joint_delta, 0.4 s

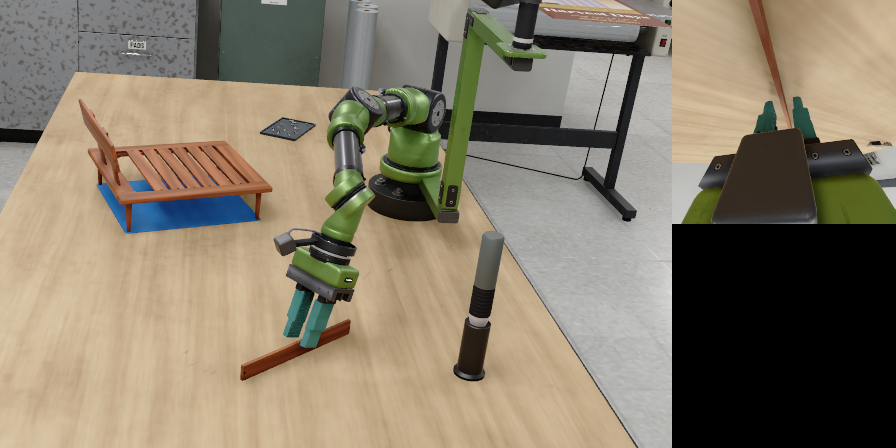R joints -51 76 59 41 -96 81 -152, 276 606 36, 27 22 -94, -63 78 0, 26. Camera 432 1802 748, -14 -90 -40, -99 11 10

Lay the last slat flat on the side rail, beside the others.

R498505498495500496502500
